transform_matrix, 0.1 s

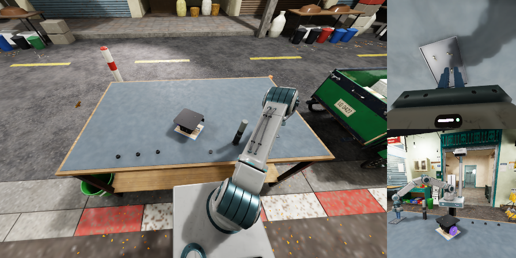R 531 -454 36, 3 0 -100, 17 99 0, 11. Base. Camera -1 142 753, 62 -6 -78, -10 -99 0
matrix: -0.985 0.167 0.032 0.531 0.167 0.986 -0.004 -0.454 -0.032 0.001 -0.999 0.036; gripper: 0.011
base: 0.000 0.000 0.000

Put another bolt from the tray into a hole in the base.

matrix: -0.983 0.180 0.032 0.532 0.180 0.984 -0.005 -0.455 -0.032 0.001 -0.999 0.031
